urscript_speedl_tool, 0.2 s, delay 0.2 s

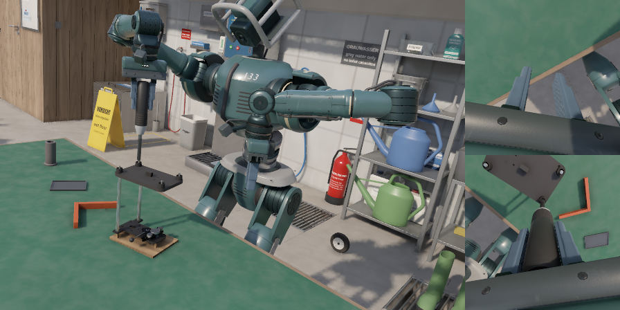R -216 219 1048, 0 100 0, -96 0 -30, 32. L 93 356 929, 0 100 -1, -4 1 100, 30. Base. Camera 1348, 4 30 95, 99 -13 0

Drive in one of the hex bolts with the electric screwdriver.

speedl(in_tool([0.001, 0.000, 0.004, 0.00, 0.00, 0.00]), a=5) # right
rq_move(255) # right
speedl(in_tool([0.000, 0.000, 0.000, 0.00, 0.00, 0.00]), a=5) # left
rq_move(185) # left
set_base([0.000, 0.000, 0.00])
